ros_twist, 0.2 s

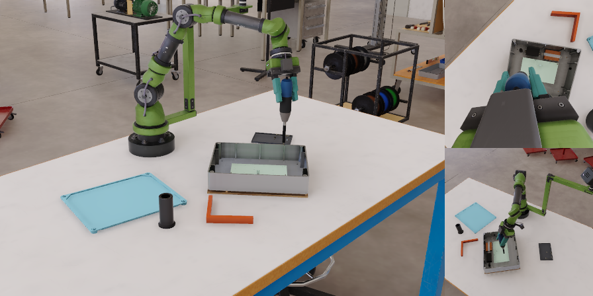R 493 158 273, 40 -23 -89, -50 -86 -1, 42. Camera 1523 -1155 803, -65 65 -39, 71 71 0

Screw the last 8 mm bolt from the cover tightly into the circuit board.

twist: {linear: {x: -0.027, y: 0.102, z: -0.076}, angular: {x: -0.04, y: -0.01, z: 0.03}}
gripper: {position: 0.032}
